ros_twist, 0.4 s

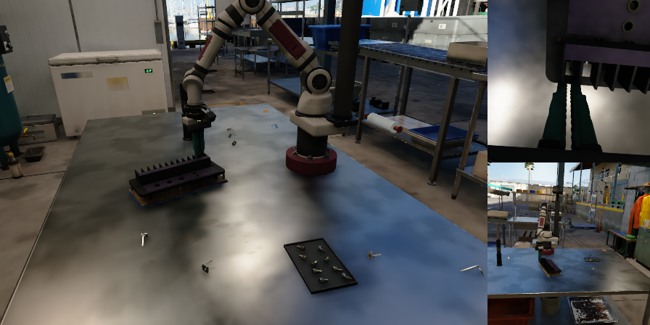R 369 -73 54, 0 0 -100, 95 30 0, 5. Camera 518 965 480, -25 -88 -40, -96 29 -2

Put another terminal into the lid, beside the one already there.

twist: {linear: {x: -0.018, y: -0.043, z: 0.046}, angular: {x: -0.12, y: 0.09, z: -0.27}}
gripper: {position: 0.014}
